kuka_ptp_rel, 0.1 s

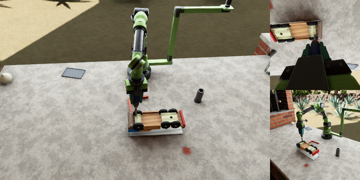R joints 5 21 -4 85 -24 88 -40, 439 -59 978, 0 0 -100, 10 -99 0, 33. Camera 1060 -115 1685, -70 6 -71, 7 100 1

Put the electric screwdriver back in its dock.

PTP_REL {A1 0.12, A2 -0.43, A3 0.16, A4 0.25, A5 0.10, A6 -0.40, A7 -0.82}
GRIP(22.7)
